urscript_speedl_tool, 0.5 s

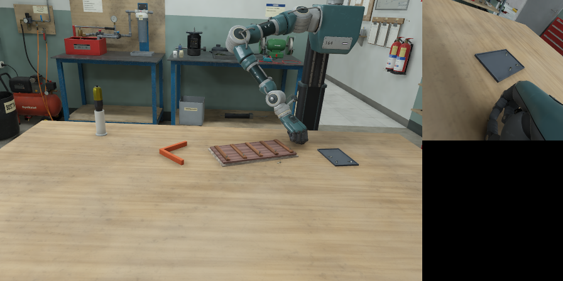R 399 530 1268, 16 99 4, 60 -6 -80, 0, tips 17 39 107, 19 52 108, 6 44 68, -10 42 61, -21 40 55. Base. Camera 527, 2 38 92, 100 -4 0

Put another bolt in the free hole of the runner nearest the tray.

speedl(in_tool([-0.027, -0.004, -0.105, 0.03, -0.50, -0.26]), a=5)
rq_move(253)
set_thumb([0.000, 0.000, 0.000])
set_index([-0.001, 0.003, 0.001])
set_middle([0.000, -0.002, 0.002])
set_ring([0.000, -0.003, 0.005])
set_little([0.000, 0.000, 0.002])
set_base([0.000, 0.000, 0.000])
